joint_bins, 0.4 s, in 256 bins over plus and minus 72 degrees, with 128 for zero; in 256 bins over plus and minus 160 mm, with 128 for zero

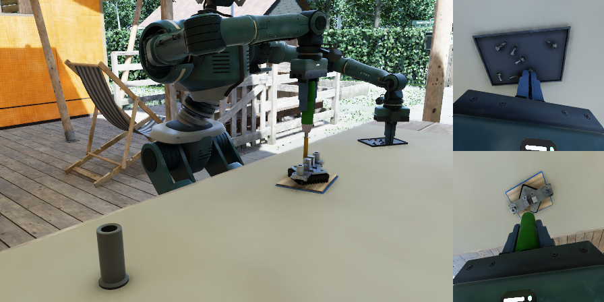R joints 99 24 -88 99 -81 95 75, 432 -54 204, 0 0 -100, 0 -100 0, 31. L joints 66 68 -78 80 -97 78 141, 462 471 15, 0 0 -100, 77 64 0, 3. Torso joints 325. Base. Camera 1005 -1003 379, -65 71 -26, 74 67 -1

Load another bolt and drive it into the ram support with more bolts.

128 128 128 129 128 128 129 0 128 128 128 128 128 128 128 1 128 128 128 128
